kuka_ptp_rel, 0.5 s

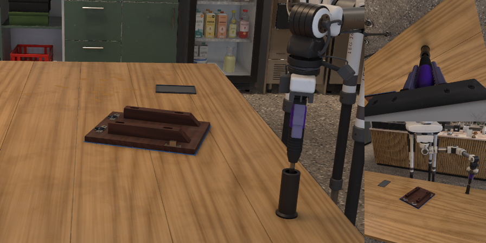R joints -83 94 89 72 86 92 53, 669 448 196, 0 -1 -100, 68 73 -1, 32. Torso joints 659. Base. Camera 1517 1317 591, -52 -80 -31, -85 53 5

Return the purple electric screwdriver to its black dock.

PTP_REL {A1 -0.19, A2 -1.64, A3 1.29, A4 0.52, A5 1.17, A6 -1.75, A7 -0.23}
GRIP(0.0)
